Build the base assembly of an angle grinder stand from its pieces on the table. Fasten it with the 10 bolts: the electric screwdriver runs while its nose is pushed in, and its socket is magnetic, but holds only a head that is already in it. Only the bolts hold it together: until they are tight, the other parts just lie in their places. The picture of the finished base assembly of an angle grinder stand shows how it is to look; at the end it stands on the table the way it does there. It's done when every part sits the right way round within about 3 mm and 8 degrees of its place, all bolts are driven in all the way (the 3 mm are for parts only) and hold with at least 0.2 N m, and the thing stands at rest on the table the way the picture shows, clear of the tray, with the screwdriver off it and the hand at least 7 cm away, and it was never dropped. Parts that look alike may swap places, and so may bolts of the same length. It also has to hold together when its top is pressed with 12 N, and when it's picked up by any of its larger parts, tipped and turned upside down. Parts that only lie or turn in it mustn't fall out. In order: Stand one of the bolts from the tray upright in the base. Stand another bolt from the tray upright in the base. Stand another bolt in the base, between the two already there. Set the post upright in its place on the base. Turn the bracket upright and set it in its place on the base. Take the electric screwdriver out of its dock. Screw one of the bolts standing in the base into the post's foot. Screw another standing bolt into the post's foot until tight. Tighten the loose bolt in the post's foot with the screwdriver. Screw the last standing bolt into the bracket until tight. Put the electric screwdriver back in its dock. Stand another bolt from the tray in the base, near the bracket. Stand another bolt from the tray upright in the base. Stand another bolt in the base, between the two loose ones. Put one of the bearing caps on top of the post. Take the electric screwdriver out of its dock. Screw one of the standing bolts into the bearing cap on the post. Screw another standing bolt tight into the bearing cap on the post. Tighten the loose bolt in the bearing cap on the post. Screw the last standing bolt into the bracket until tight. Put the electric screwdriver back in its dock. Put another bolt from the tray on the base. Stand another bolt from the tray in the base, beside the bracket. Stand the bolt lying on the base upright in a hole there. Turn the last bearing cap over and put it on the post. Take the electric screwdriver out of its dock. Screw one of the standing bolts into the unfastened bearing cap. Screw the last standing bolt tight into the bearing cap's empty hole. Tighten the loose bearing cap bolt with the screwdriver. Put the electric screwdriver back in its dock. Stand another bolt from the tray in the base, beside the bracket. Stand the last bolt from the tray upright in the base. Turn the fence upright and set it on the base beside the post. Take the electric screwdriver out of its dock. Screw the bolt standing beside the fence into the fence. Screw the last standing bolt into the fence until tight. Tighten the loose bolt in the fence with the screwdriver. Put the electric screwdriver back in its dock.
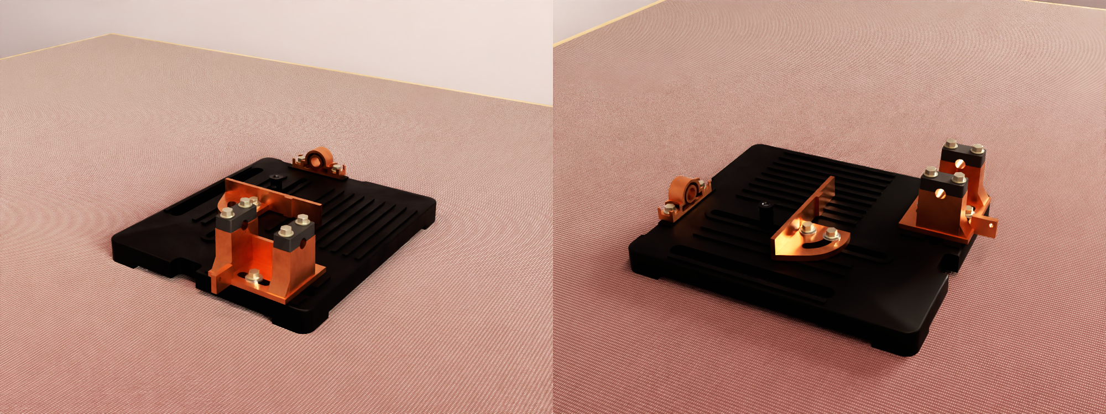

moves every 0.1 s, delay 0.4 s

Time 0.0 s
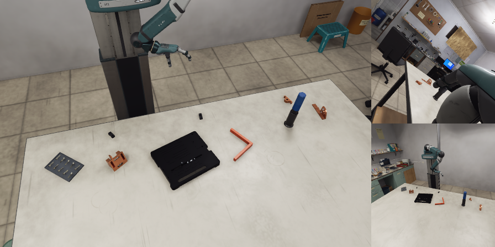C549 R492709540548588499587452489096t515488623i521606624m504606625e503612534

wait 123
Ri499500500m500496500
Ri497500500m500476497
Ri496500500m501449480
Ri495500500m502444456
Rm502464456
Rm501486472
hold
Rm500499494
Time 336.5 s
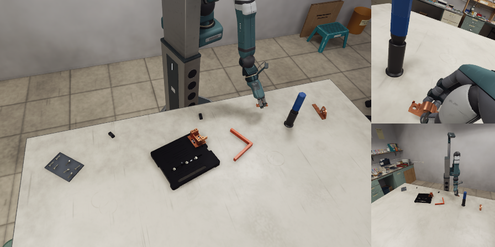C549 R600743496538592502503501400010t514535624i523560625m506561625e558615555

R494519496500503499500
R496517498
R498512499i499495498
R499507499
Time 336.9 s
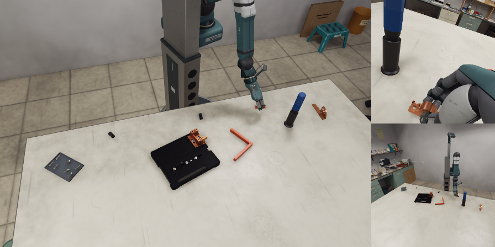C549 R597747494540592501499502400010t514535624i523560625m507561625e558619551

R500504499
hold
hold
hold
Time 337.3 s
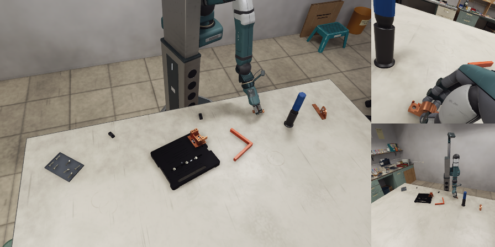C549 R596753493540592501497502400010t514535624i524559625m507561625e559623548

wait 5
Rt501507498i499496499m499496498
Rt500502500i500499500m500499500
Rt500499500i500501500m500501500
Rt500497500i500503500m500504500
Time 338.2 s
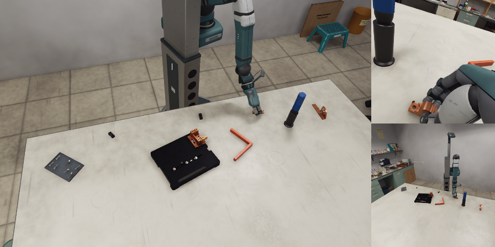C549 R596754493540592500497502400010t514535624i524559625m507561625e559624548

Rt500495500i500505500m500505500
Rt501494500i500506500m500506500
Rm500503500
Rm500501500
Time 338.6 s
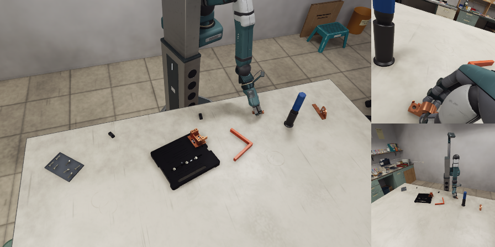C549 R596754493540592500497502400014t514533624i524561625m507562625e559624548

hold
hold
hold
hold
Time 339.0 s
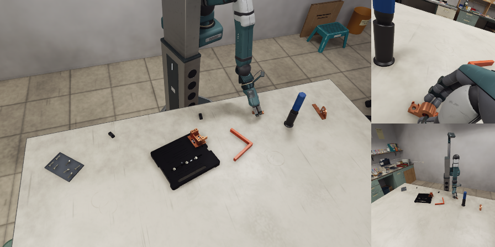C549 R596754493540592500497502400025t515527624i524567625m506567625e559624548

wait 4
R499498500
R498494501
R494488502500501500500
R486482506500502500500
R481480509500503500500
R481483510500503500500
R486489507
